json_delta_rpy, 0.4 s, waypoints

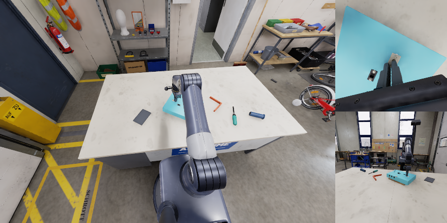R 686 4 81, 0 0 -100, 98 19 0, 6. Base. Head -6 54. Camera 15 146 843, 58 -6 -81, -10 -99 0

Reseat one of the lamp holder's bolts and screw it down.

{"arm": {"position": {"x": 0.8, "y": -0.4, "z": 0.7}, "rotation": {"roll": -0.1, "pitch": -0.2, "yaw": 34.3}, "grip": 0.00}, "base": {"forward": 0.0, "left": 0.3, "turn_left": 0.0}}
